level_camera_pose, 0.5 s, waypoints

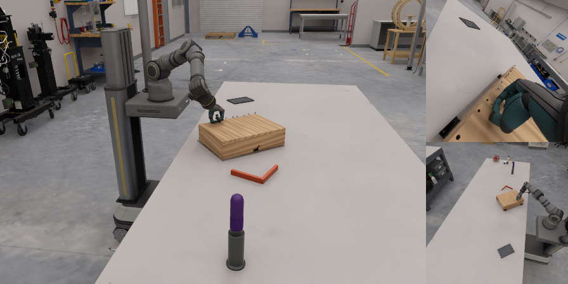R 9 525 1418, -5 100 8, 84 0 55, 0, tips 15 35 89, 16 43 90, 5 38 54. Base. Camera 607, 0 40 92, 100 1 0
R502631605495600508584500555000t500500500i500500500m500500500 B500500500

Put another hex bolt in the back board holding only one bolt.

R502629605495600508584500554000t500502499i500498500
